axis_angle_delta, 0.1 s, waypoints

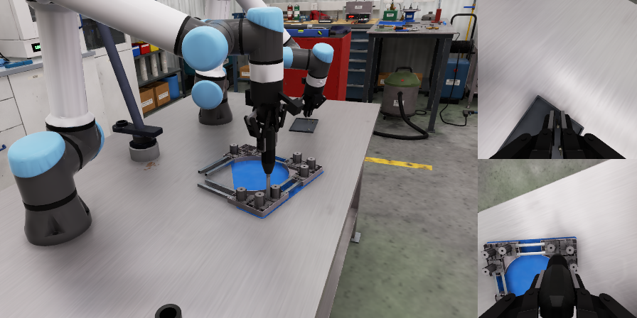R 509 -137 945, 0 1 -100, -34 -94 -1, 34. L 446 522 803, -24 30 -92, 78 63 0, 7. Camera 791 -895 1283, -39 81 -43, 91 41 -4

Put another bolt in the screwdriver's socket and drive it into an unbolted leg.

right position: 0.0 0.0 0.8; rotation: -0.25 0.16 -0.96 0.7; gripper: 2.5
left position: 0.1 -0.2 -0.4; rotation: -0.62 0.64 -0.46 0.1; gripper: 0.9
